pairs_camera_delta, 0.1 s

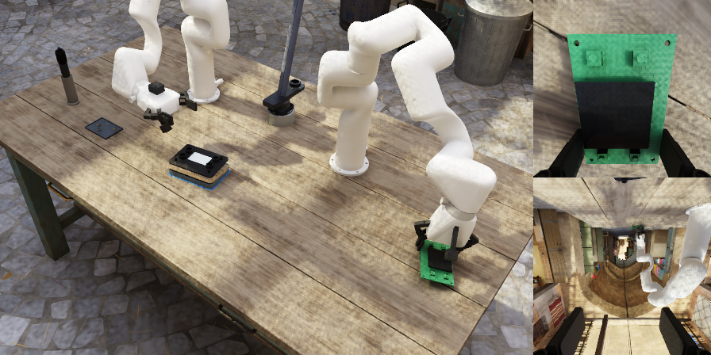R -249 -190 1582, 78 41 -48, 63 -50 59, 87. L 453 189 1441, -17 72 67, -97 -25 3, 84. Camera 1878, 0 -76 -65

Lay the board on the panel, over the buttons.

R: position x=+0 y=+0 z=+0 rotation rx=+0.1 ry=+0.0 rz=+0.1 | L: position x=-1 y=-19 z=-16 rotation rx=-0.1 ry=+0.0 rz=+0.0 grip=-10
